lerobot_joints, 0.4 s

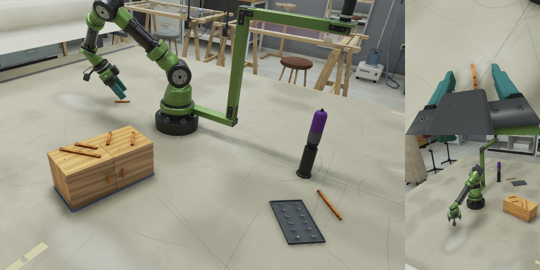R joints 47 42 -45 110 -14 77 111, -25 -310 809, -37 41 -84, 75 67 0, 73. Camera 879 607 1348, -75 -42 -51, -52 85 6
{"j1.pos": 46.6, "j2.pos": 42.3, "j3.pos": -45.3, "j4.pos": 109.8, "j5.pos": -14.1, "j6.pos": 76.7, "j7.pos": 111.4, "grip.pos": 78}

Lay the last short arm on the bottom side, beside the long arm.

{"j1.pos": 47.1, "j2.pos": 45.0, "j3.pos": -44.5, "j4.pos": 109.3, "j5.pos": -13.0, "j6.pos": 75.7, "j7.pos": 112.0, "grip.pos": 67}
